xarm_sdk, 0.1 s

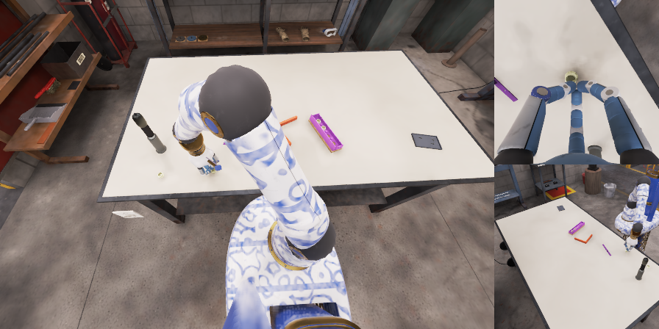R 360 289 36, 3 -8 -100, -31 95 -8, 3, tips 0 -10 146, 8 5 146, -8 5 146. Base. Camera 5 148 701, 48 -2 -88, -5 -100 0
arm.set_servo_cartesian([359.9, 289.5, 36.4, -175.2, 0.1, -162.0])
arm.set_gripper_position(18)
arm.move_thumb(0.0, -9.5, 146.4)
arm.move_index(8.1, 4.7, 146.4)
arm.move_middle(-8.2, 4.8, 146.2)
base.move(0.0, 0.0, 0.0)

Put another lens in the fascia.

arm.set_servo_cartesian([358.2, 286.5, 25.8, -175.2, 0.2, -162.0])
arm.set_gripper_position(45)
arm.move_thumb(0.0, -11.4, 146.2)
arm.move_index(10.3, 6.0, 146.3)
arm.move_middle(-10.4, 6.1, 146.1)
